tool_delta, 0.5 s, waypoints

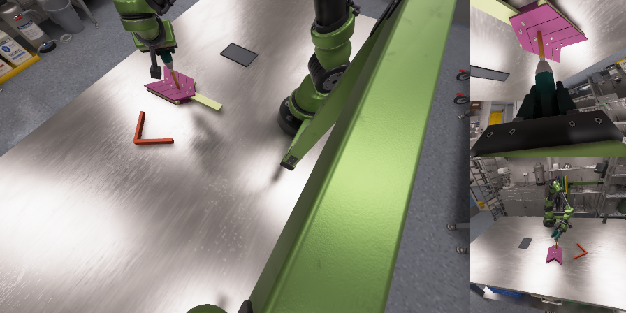R -218 342 513, -16 74 65, -97 0 -23, 35. Camera 1282, 0 92 40, 100 0 0

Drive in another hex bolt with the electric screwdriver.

R505499506501500500467
